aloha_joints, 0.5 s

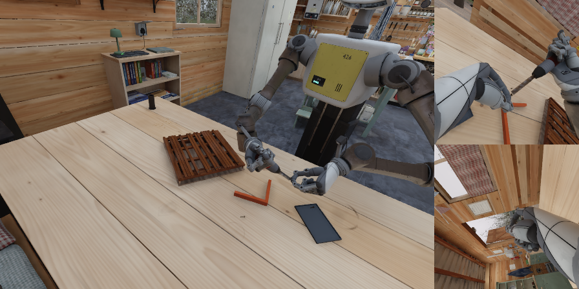R joints 46 -1 -26 65 131 -23 37, 718 227 311, -7 71 70, 83 43 -36, 0, tips 25 84 119, 25 83 97, 6 39 68, -12 34 64. L joints 7 57 -41 124 -6 -44 146, 579 236 136, 49 -74 -46, -75 -63 21, 0, tips 19 -45 122, 20 -56 123, 7 -48 68, -11 -46 61. Torso joints 730. Base. Camera 1104 475 605, -50 -65 -57, -83 55 9
[0.131, 0.994, -0.723, 2.168, -0.103, -0.772, 2.546, 0.00, 0.019, -0.045, 0.122, 0.020, -0.056, 0.123, 0.007, -0.048, 0.068, -0.011, -0.046, 0.061, 0.812, -0.020, -0.445, 1.142, 2.285, -0.406, 0.647, 0.00, 0.025, 0.084, 0.119, 0.025, 0.083, 0.097, 0.006, 0.039, 0.068, -0.012, 0.034, 0.064, 0.730, 0.000, 0.000, 0.000]

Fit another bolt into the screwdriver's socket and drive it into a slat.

[0.140, 0.993, -0.723, 2.165, -0.094, -0.775, 2.543, 0.00, 0.017, -0.053, 0.118, 0.021, -0.049, 0.119, 0.007, -0.048, 0.068, -0.011, -0.046, 0.061, 0.813, -0.016, -0.452, 1.146, 2.285, -0.399, 0.654, 0.00, 0.028, 0.096, 0.109, 0.025, 0.077, 0.096, 0.006, 0.041, 0.065, -0.012, 0.037, 0.061, 0.730, 0.000, 0.000, 0.000]
